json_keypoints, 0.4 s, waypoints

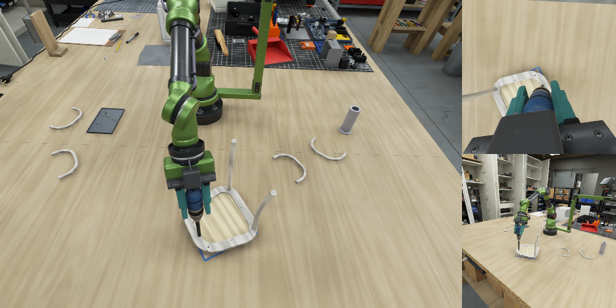R 554 46 173, 37 10 -92, 26 -97 0, 38. Camera 835 110 656, -68 1 -73, -2 100 3
{"arm": {"points": [509.4, 33.6, 283.9, 546.4, 73.7, 173.2, 561.6, 17.6, 173.2]}}

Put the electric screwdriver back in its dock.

{"arm": {"points": [508.8, 33.5, 290.3, 546.2, 69.3, 179.3, 558.9, 22.0, 179.1]}}
